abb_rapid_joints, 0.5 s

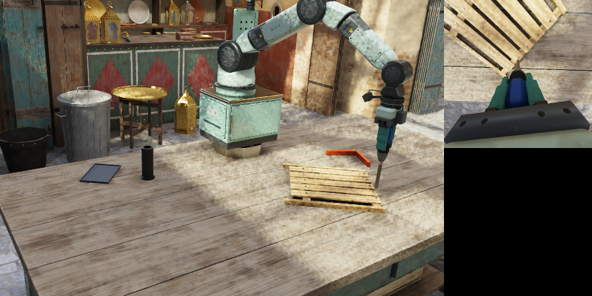R joints -14 53 3 74 -3 54 5, 573 131 187, 0 0 -100, -22 98 0, 32. Camera 1391 -1048 645, -77 54 -35, 56 83 4
MoveAbsJ [-13.8,52.5,3.2,74.0,-3.0,53.6,5.1], vmax, fine, tool0;
g_MoveTo 32.3;

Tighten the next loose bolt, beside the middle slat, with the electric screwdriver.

MoveAbsJ [-13.9,52.5,3.2,77.1,-3.1,50.6,5.3], vmax, fine, tool0;
g_MoveTo 22.5;
